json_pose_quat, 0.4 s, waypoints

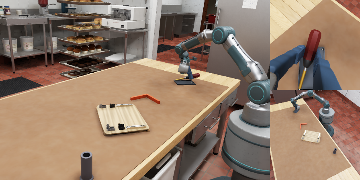R 574 -316 48, -34 -28 -90, -48 87 -9, 30. Base. Camera -102 1409 609, 53 -77 -36, -81 -59 7
{"arm": {"position": [0.574, -0.316, 0.048], "rotation": [0.202, 0.232, -0.947, 0.096], "gripper": 0.030}, "base": [0.000, 0.000, 0.000]}

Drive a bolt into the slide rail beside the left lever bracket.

{"arm": {"position": [0.575, -0.316, 0.047], "rotation": [0.200, 0.230, -0.945, 0.119], "gripper": 0.000}}
